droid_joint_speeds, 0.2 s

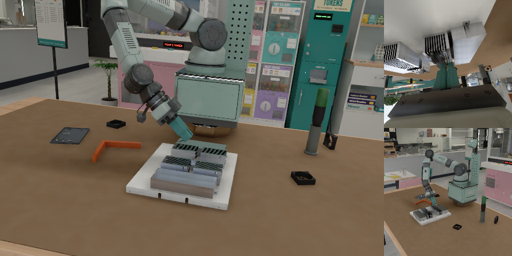R joints 60 65 42 124 2 24 -122, 337 -19 92, 1 71 -70, -100 1 0, 6. Camera 1210 152 428, -93 -17 -33, -20 98 7

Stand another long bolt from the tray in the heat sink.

[-0.02, 0.00, -0.01, -0.03, -0.02, 0.04, -0.01, 0.96]
